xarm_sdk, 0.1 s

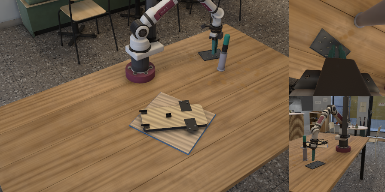R 110 467 46, 8 2 -100, 29 -96 0, 11. Camera 1183 -754 1045, -63 42 -65, 55 83 0
arm.set_servo_cartesian([109.5, 466.6, 45.8, 179.9, -4.6, 16.7])
arm.set_gripper_position(121)

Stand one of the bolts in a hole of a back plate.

arm.set_servo_cartesian([107.3, 466.9, 43.8, 179.9, -4.6, 16.7])
